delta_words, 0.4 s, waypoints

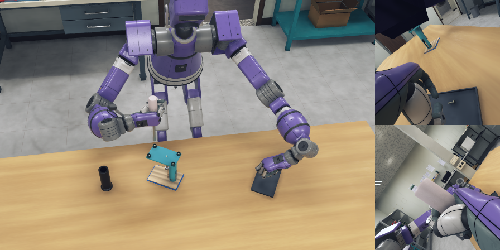R -73 1024 1106, 44 -4 90, 90 -2 -44, 0, tips 35 63 103, 20 37 69, 5 36 69, -9 33 63. L 360 1334 1002, -14 99 -1, 99 14 10, 2, tips 18 -34 107, 19 -59 108, 6 -43 74, -10 -41 66. Base. Camera 1362, 2 72 69, 100 -3 0

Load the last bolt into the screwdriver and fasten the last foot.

R right 0 tipaway 0t499502499i502509487m499510488r499509492 L left 1 down 1 away 1 open 2t499502500i499497500m500500500r500500499 B500500500
